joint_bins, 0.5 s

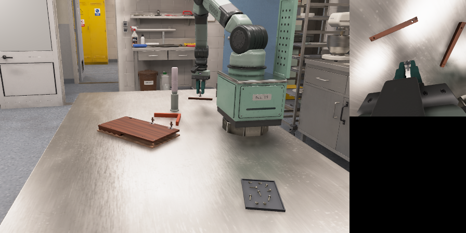R joints 66 51 -17 111 36 23 11, 88 -465 70, 0 1 -100, -86 51 0, 17. Camera 513 1210 443, -16 -94 -29, -99 16 0

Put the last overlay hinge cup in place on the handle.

105 122 126 100 98 165 117 31
